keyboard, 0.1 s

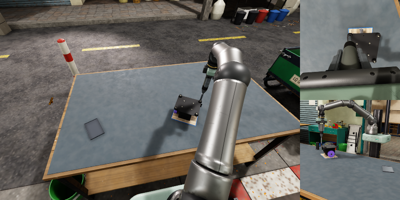R 355 561 696, 0 100 0, -33 0 -94, 35. Base. Camera 841, 0 71 70, 100 0 0

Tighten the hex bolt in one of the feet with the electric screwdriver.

> x9
